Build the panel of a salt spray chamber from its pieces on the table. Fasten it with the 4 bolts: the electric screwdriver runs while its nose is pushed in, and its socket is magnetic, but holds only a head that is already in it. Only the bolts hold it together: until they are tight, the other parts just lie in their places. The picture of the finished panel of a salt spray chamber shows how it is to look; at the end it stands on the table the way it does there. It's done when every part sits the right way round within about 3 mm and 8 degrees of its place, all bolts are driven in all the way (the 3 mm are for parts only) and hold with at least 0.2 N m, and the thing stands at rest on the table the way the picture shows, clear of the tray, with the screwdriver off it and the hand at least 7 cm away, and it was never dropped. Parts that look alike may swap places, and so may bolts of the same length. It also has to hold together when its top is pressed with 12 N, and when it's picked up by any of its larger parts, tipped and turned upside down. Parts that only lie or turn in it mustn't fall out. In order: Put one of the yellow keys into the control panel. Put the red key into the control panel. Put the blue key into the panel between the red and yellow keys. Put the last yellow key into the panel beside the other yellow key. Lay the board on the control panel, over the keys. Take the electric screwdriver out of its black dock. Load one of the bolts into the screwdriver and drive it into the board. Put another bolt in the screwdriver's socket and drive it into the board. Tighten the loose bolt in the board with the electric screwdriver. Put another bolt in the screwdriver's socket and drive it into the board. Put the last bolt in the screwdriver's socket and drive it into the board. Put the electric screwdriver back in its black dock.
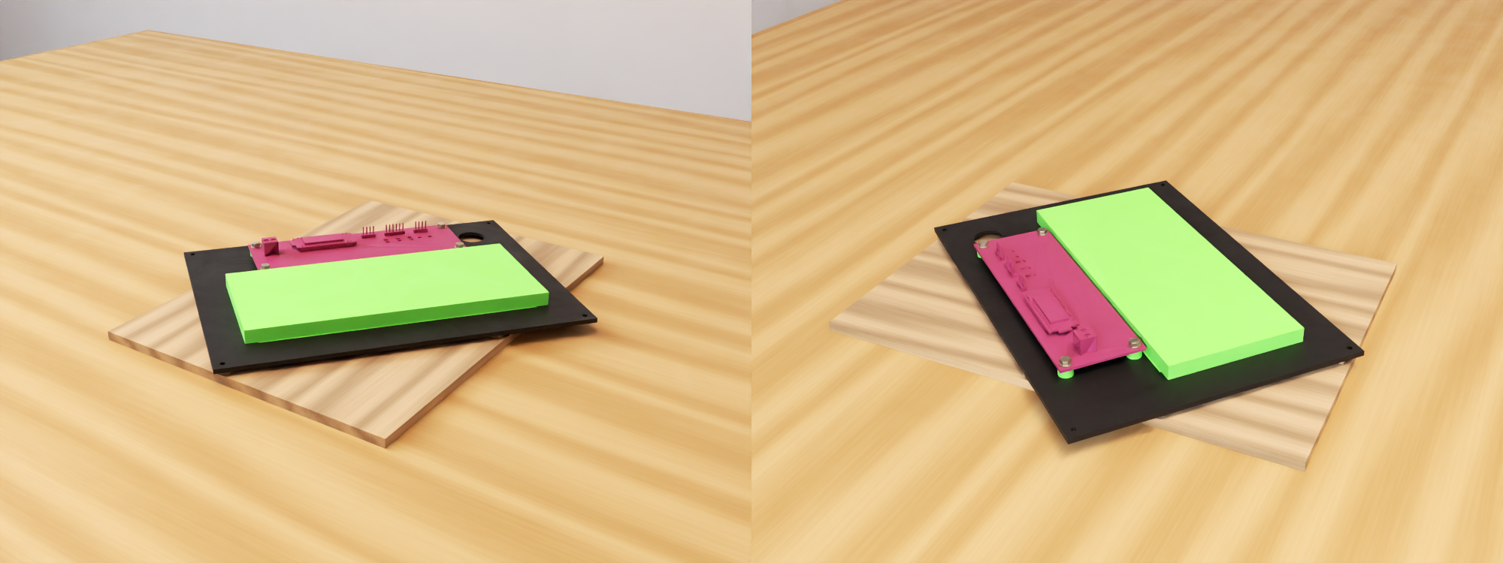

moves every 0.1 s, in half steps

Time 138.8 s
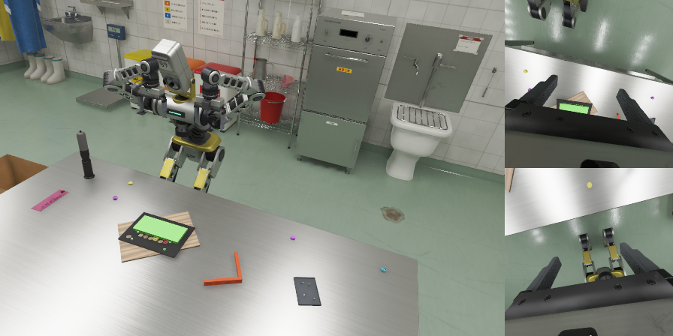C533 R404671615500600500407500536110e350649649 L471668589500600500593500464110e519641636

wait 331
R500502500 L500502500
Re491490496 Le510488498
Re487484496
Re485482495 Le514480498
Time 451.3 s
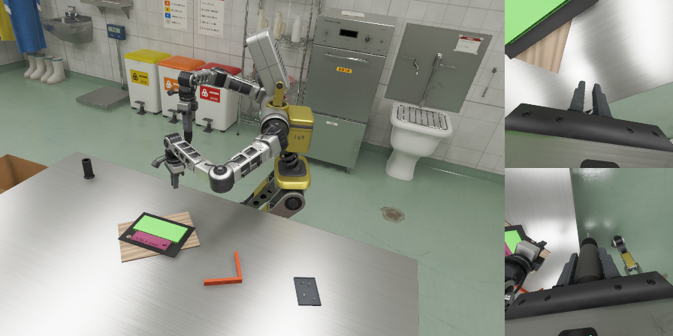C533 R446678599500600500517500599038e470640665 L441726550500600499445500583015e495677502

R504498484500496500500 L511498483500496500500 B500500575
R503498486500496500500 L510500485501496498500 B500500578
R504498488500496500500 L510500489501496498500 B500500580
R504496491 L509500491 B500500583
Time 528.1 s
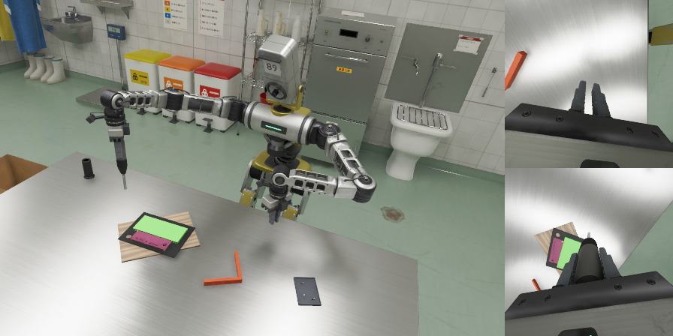C533 R393678531500600500471500596038e431642590 L545726506500600500578500562013e616673499

hold
hold
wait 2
L502500496
L504500488500502500500
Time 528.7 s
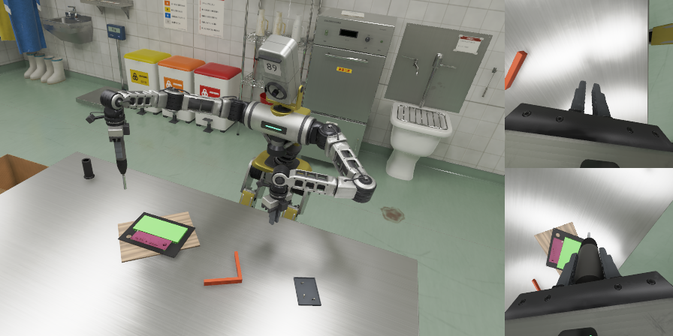C533 R393678532500600500471500596038e431642590 L545726506500600500579500562013e616673499

L510502476500506500500
L519504458500510500500
L525506441500514500500
L530508423500522500500
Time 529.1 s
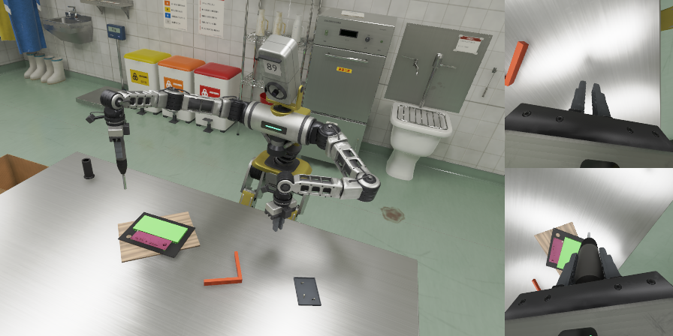C533 R393678532500600500471500596038e431642590 L549727495500600500584500555013e620672500

L532508409497526501503
L535510403497530501500
L538512403498532499494
L537514404498534499500
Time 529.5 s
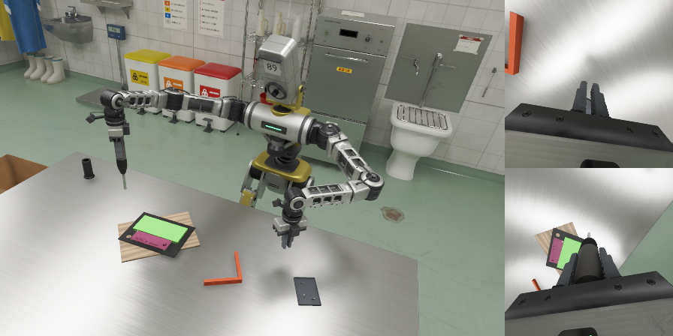C533 R393678532500600500471500596038e431642590 L556729475500600499594500535010e623671501

L539512405498534499500
L539510405498534499500
L537510404497532501500
L536514406497530501500
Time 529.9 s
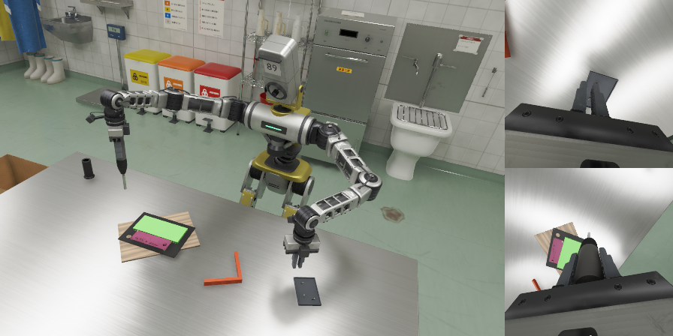C533 R393678532500600500471500596038e431642590 L564732455500600499599500512010e621671500

L536518411498528499500
L529522420498524499500
L522522435498516499500
L513518457498510499500
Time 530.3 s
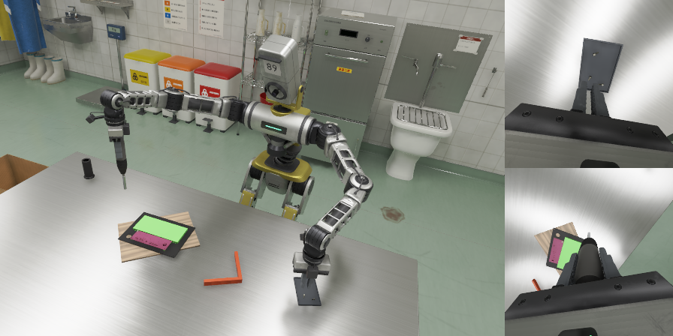C533 R393678531500600500471500596038e431642590 L570736439500600499600500497010e613672498

L505514476498506499500
L503508490
hold
hold
hold
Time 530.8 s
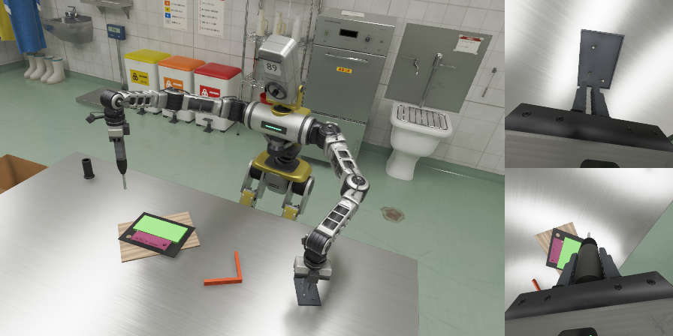C533 R393678532500600500471500596038e431642590 L571738437501600498600499495010e610673497

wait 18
L500502500
L498506499
L498510499
L498510499
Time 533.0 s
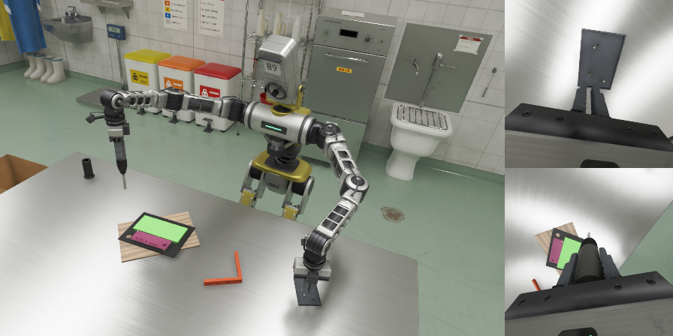C533 R393678531500600500471500596038e431642590 L570739437501600498600499495010e610674497

L499510502
L501512503
L502512501
L503510499
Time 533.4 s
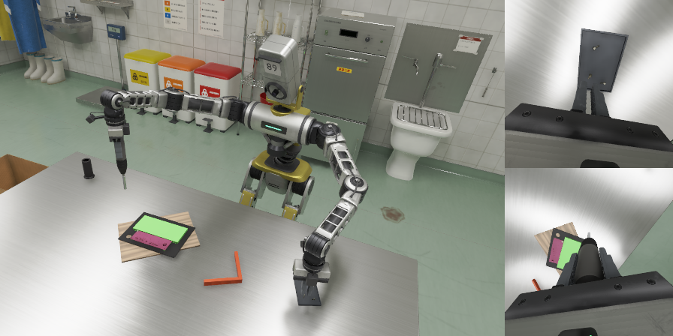C533 R393678532500600500471500596038e431642590 L570741437501600498600499495010e609675498

L500510500
L500510500
L498510499
L501510498
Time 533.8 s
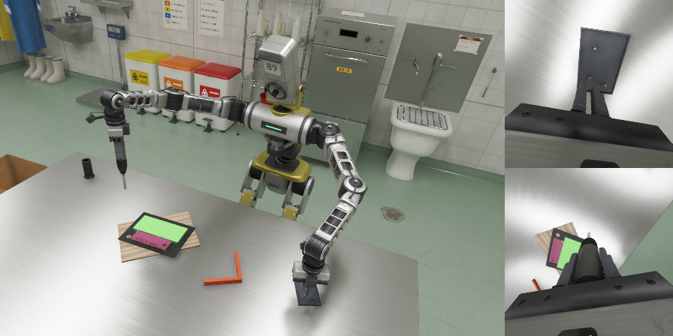C533 R393678531500600500471500596038e431642590 L570744437501600498600499495010e608676498

L500512500
L502514501
L500514500
L501510498
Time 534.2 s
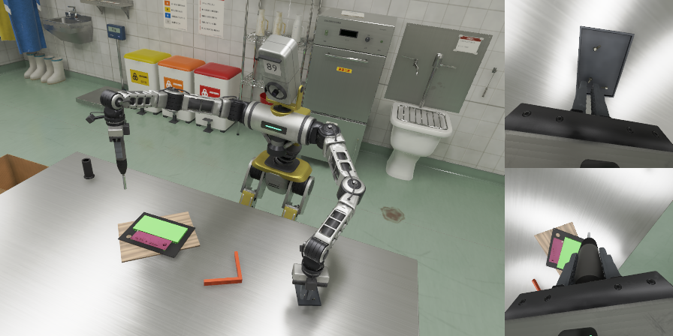C533 R393678531500600500471500596038e431642590 L570746437501600498600499495010e607677498

L500508500
L500506500
L499506502
L499506502
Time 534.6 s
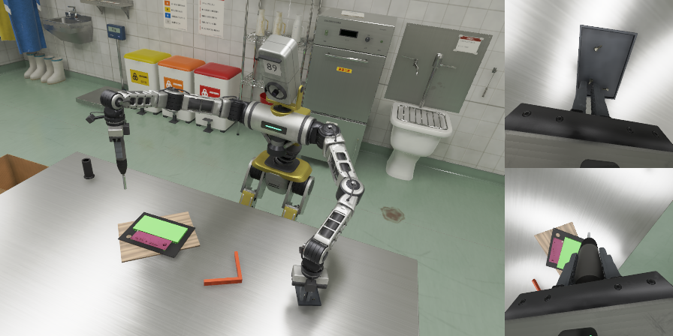C533 R393678531500600500471500596038e431642590 L570748437501600498600499495010e607678498

L502506501
L503506499
hold
L503508499
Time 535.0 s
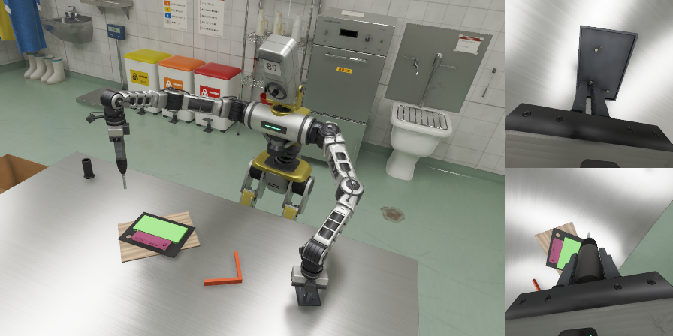C533 R393678532500600500471500596038e431642590 L570748437500600498600500495010e607678498

L500500500
hold
hold
L503500499
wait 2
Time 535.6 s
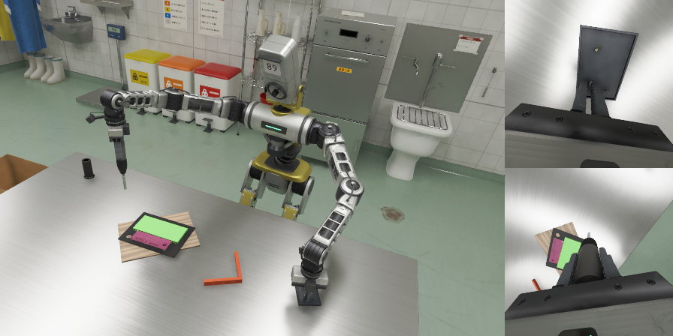C533 R393678532500600500471500596038e431642590 L570748437500600498600499495010e607678498

hold
L500500500500500500503
L502500501500500500503
L500500500500500500495
hold
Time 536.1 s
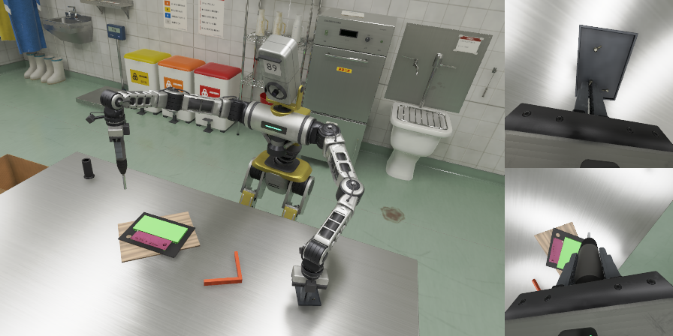C533 R393678531500600500471500596038e431642590 L571748437501600498600499495005e607678498

L500500500
L501500503
hold
L503502504
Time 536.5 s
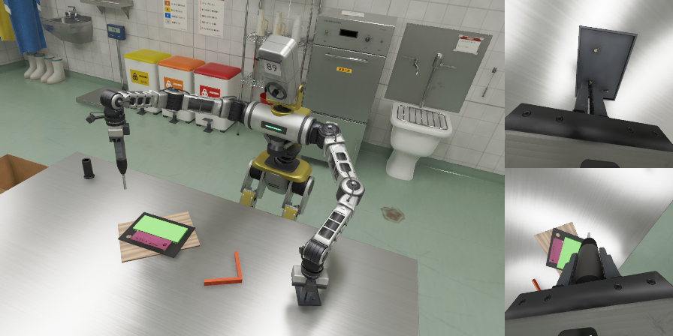C533 R393678531500600500471500596038e431642590 L571748437501600498600499495005e607678498

L502502505
hold
L499504502
L500504500500500500497
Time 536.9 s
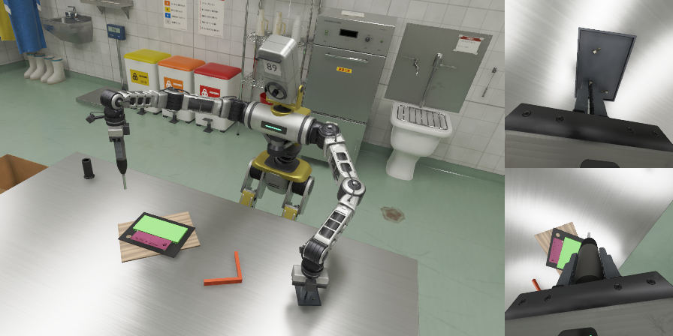C533 R393678532500600500471500596038e431642590 L571748438501600498600499495005e608678498

hold
hold
hold
hold
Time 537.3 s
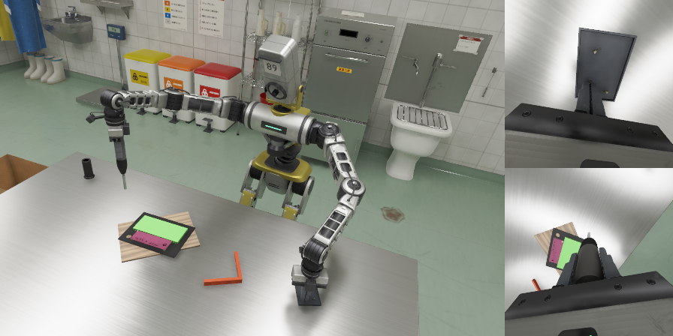C533 R393678532500600500471500596038e431642590 L571748438500600498600499495002e608678498

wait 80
R503496499 L500502500
R513496496 L500492500
R527494491 L499480502502500501500
R551490483 L493460505506496505500
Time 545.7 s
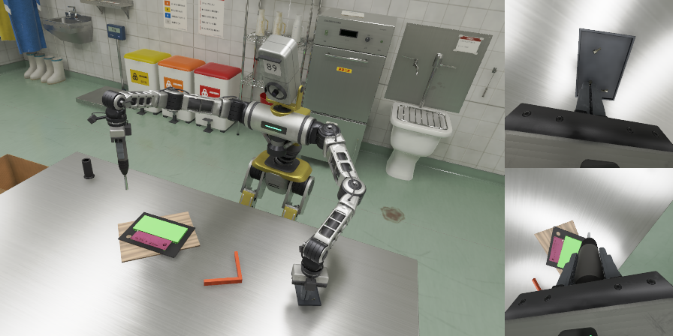C533 R396678530500600500471500596038e431642591 L570747438500600499600499495002e608677498

R572486478 L479446514511492510500
R589486473 L456438534520488514500
R599488472 L433438554527484518500
R602488466 L416444565534480522500
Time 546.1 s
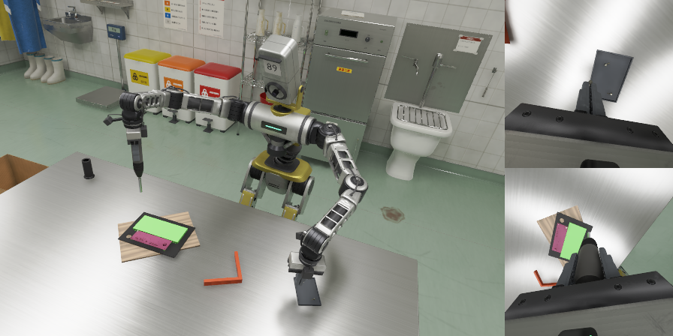C533 R414676525500600500471500596038e431642592 L562734444490599511599509505002e608673497

R604484463 L412454572539478524500
R603484464 L412464572542478523500
R602484466 L412468572545478522500
R599484467e525474468 L411470570550476521500
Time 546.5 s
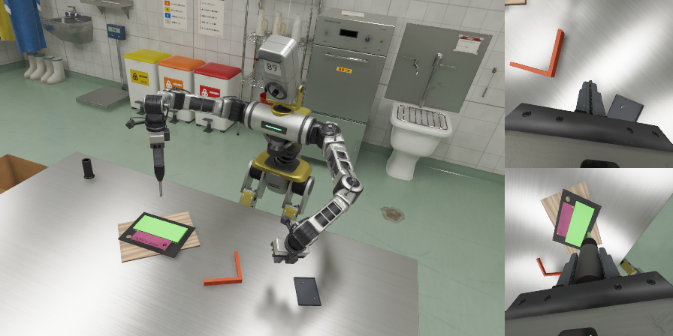C533 R435673517500600500471500596038e434640586 L543726460471588536594521525002e603675497

R601484468e532466467 L410472567551478519500
R605484470 L410476571551480519500
R606484472 L411478574552482517500
R604484472 L410478571550484516500
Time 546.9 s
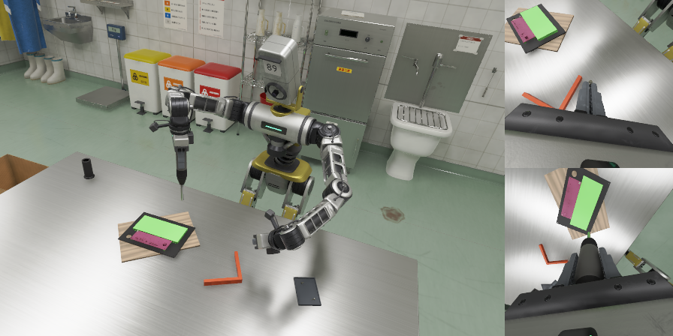C533 R457670511500600500471500596038e441635578 L524720475453565560586519547002e595681498

R600484470 L410478569549486513500
R599486467 L411478565548488511500
R599486467 L415478562544490511500
R590488472e556482461 L426482559536492509500
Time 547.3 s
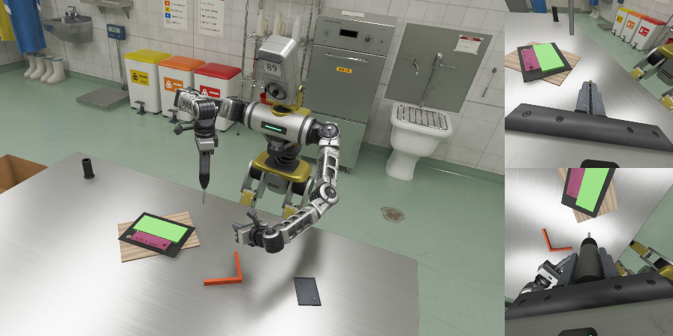C533 R479668504500600500471500596038e452632568 L505716489443537573580507559002e585688501

R578488479 L440486553529496505500
R554490487 L459490538518498504500
R533494492 L475496523510498503500
R515496496 L488496510
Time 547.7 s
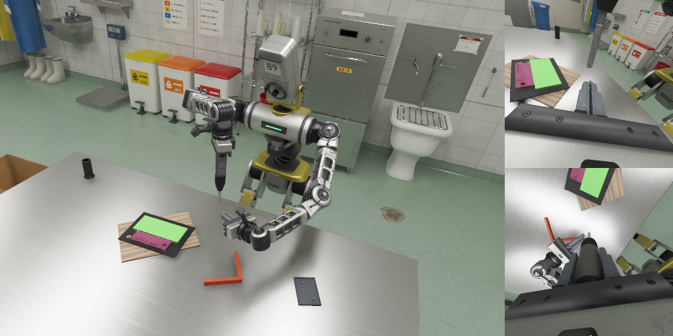C533 R491667500500600500471500596038e460630562 L495714498440523577579500562002e581692504

hold
L500500500
hold
hold
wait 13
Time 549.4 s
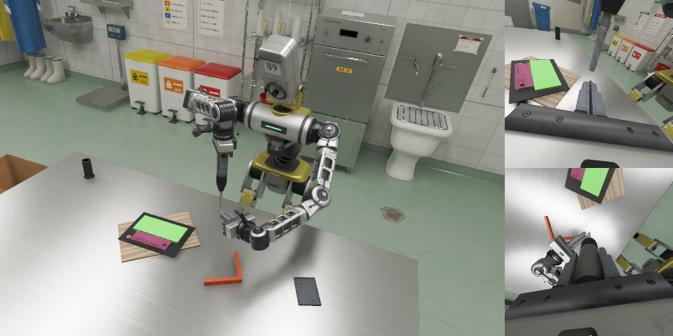C533 R492666500500600500471500596038e460630562 L495714498440523576579500562002e581692504

L498498504
L494494508
L490490511
L488490510
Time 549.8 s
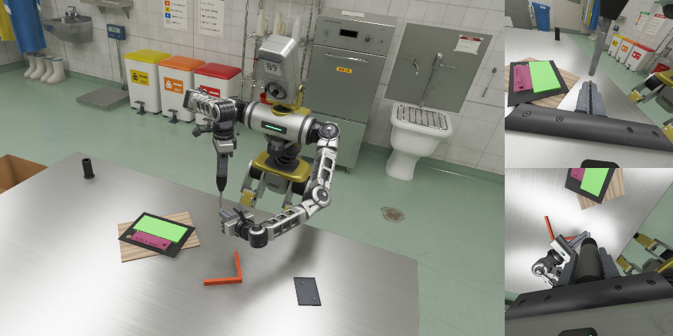C533 R492666500500600500471500596038e460630562 L493712500440523577579500562002e581692504

L492490507
L496488504
L500484500
L500484500
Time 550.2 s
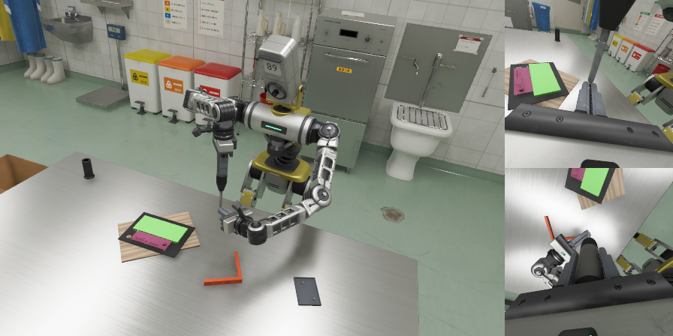C533 R492666500500600500471500596038e460630562 L492710500440523576579500562002e581692504

L499486502
L499486502
L500488500504500504500
L498490499511500510500
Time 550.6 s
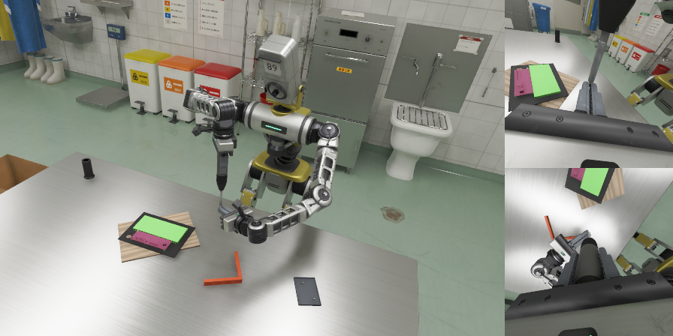C533 R492665500500600500471501596037e461630562 L492709500440522577579500562002e581692504

L497492501516500513500
L499494502520500514500
L499494502519500516500
L499496502517500515500
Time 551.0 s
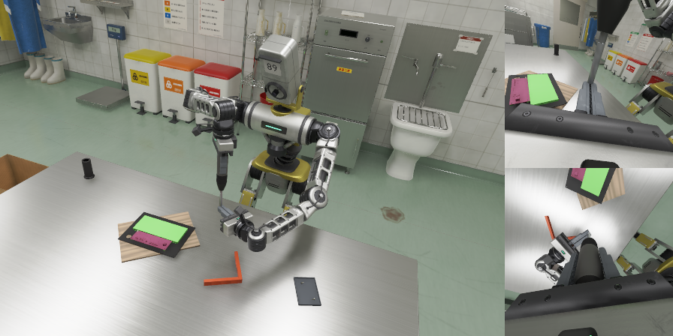C533 R492666500500600499471501596038e460630562 L492708500438506578579500562002e578695506

L499496502513500511500
L500496500
hold
hold
L499498502502500501500
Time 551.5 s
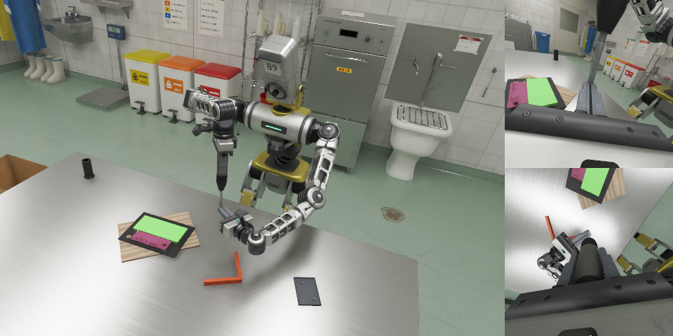C533 R492666500500600499471501596038e460630562 L492708501438501579579500562001e577696507

L499504502
L499506502
L501506503
hold
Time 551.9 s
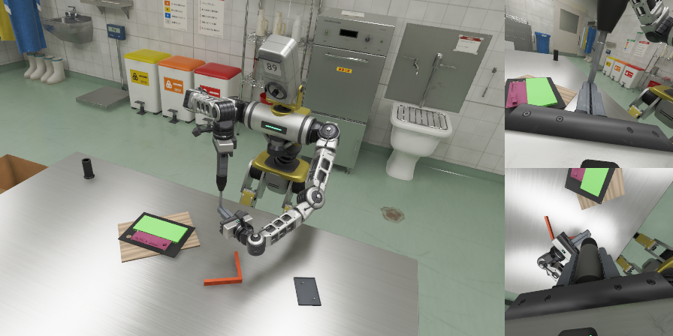C533 R492666500500600500471500596038e460630562 L492709501438500579579500562001e576696508

hold
hold
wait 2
L500500500500500500514
L500502500500500500508
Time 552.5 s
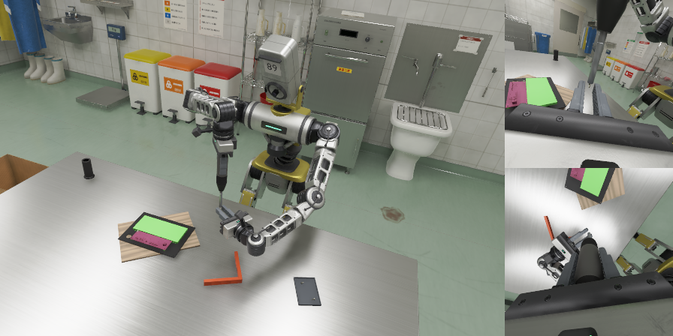C533 R492667500500600500471500596038e460630562 L492709501438500579579500562015e576696508

hold
hold
hold
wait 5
L500500500500500500504
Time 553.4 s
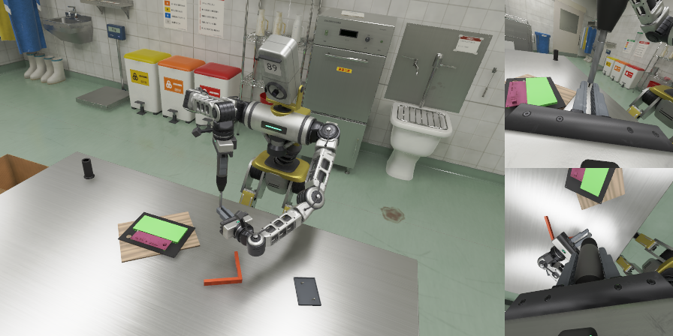C533 R492666500500600500471500596038e460630562 L492710501438500579579500562010e576696508

R500494500
R500488500
R499482502
R498480504
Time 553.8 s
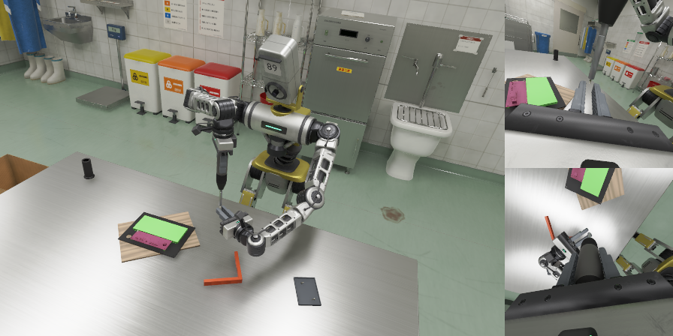C533 R491664500500600500471500596038e461629562 L492710501438500579579500562013e576696508

R494484508
R490488511
R492492512
hold
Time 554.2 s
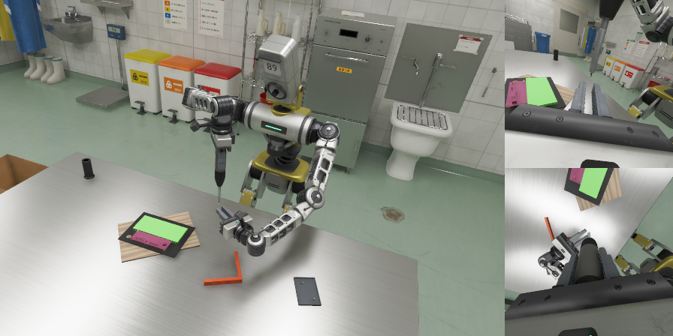C533 R490663502500600500471500596038e459628564 L492710501438500579579500562013e576696508

hold
hold
R500498500
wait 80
R499496502 L504500497
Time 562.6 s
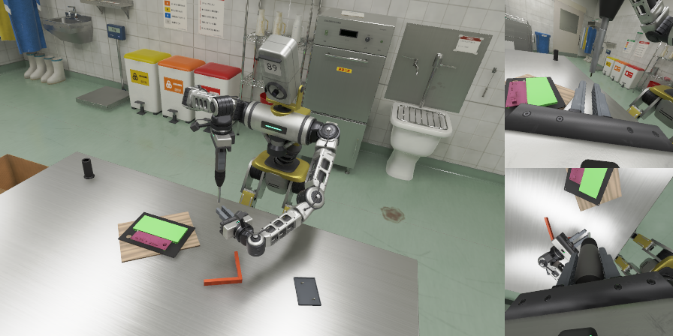C533 R490663502500600500471500596038e459628564 L492710501438500579579500562013e576696508

R496492504e499490506 L507498490
R494486508 L516498481500500496500
R494486508e498484513 L526502471504500484500
R496488507 L542508461511498465500
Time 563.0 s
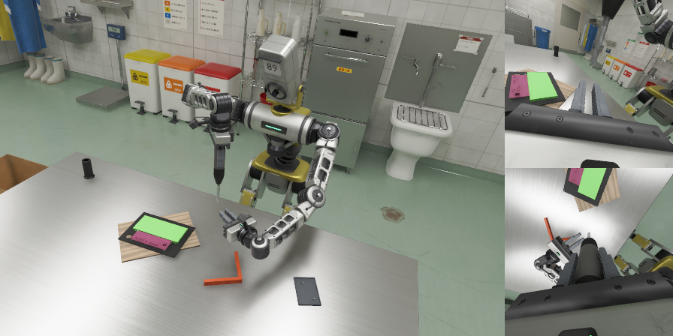C533 R489661503500600500471500596038e459626566 L496710496438504579578492562013e576694506

L556514452521494441500
L566518448526490421500
L568520449528486413500
L564520452527480411503
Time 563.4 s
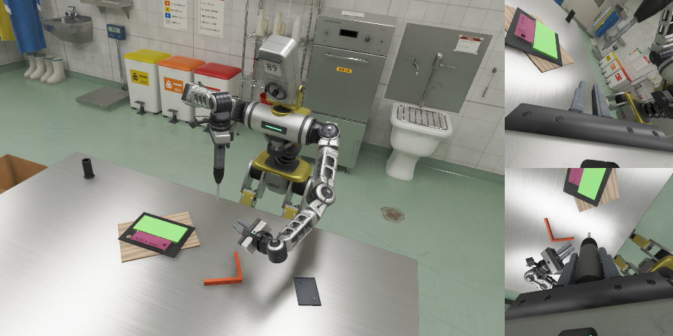C533 R489661504500600500471500596038e459626566 L510714485440525576553441561014e583688502

L562522453527474411500
L562522453527468411495
L560522456526462412500
L556522459524456416500
